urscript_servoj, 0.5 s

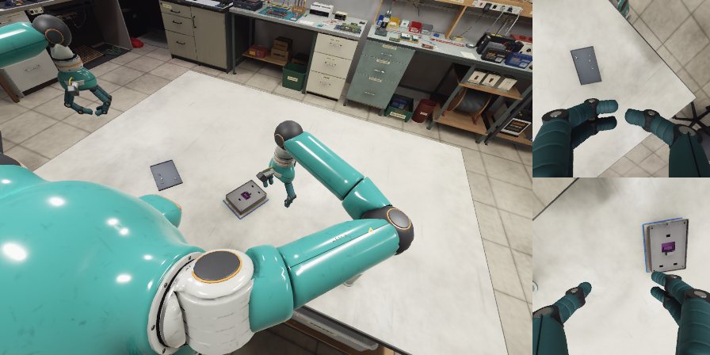R joints 75 64 -56 113 86 -94 6, 437 -203 931, 1 1 -100, 53 85 1, 82, tips 0 -50 146, 12 49 147, -12 49 147. L joints 51 97 -21 109 103 -101 -19, 382 420 1052, 0 0 -100, -64 77 0, 8, tips 0 13 129, 12 -12 131, -12 -12 131. Torso joints 466. Base. Camera -33 -307 1530, 64 20 -74, 38 -92 8
servoj([1.3133, 1.1134, -0.9692, 1.9680, 1.4932, -1.6377, 0.0975]) # right
rq_move(89) # right
set_thumb([0.000, -0.050, 0.146]) # right
set_index([0.012, 0.049, 0.147]) # right
set_middle([-0.012, 0.049, 0.147]) # right
servoj([0.8846, 1.6922, -0.3702, 1.9047, 1.8035, -1.7636, -0.3232]) # left
rq_move(238) # left
set_thumb([0.000, 0.013, 0.129]) # left
set_index([0.012, -0.012, 0.131]) # left
set_middle([-0.012, -0.012, 0.131]) # left
set_torso([0.466])
set_base([0.000, 0.000, 0.0000])

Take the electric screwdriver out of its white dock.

servoj([1.2169, 1.4560, -0.8294, 2.0627, 1.6679, -1.6218, -0.0293]) # right
rq_move(86) # right
servoj([0.8856, 1.6920, -0.3705, 1.9056, 1.8024, -1.7646, -0.3222]) # left
set_middle([-0.012, -0.013, 0.131]) # left
